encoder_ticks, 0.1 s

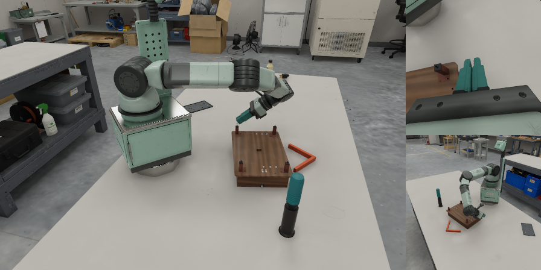R joints -51 85 58 71 -31 92 50, 13 405 101, -42 -64 -64, -83 55 0, 6. Camera 920 -245 697, -76 39 -52, 46 89 -2
1467,3020,2702,2858,1690,3093,2612,6

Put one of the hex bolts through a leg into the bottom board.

1543,2964,2699,2928,1630,3017,2616,0
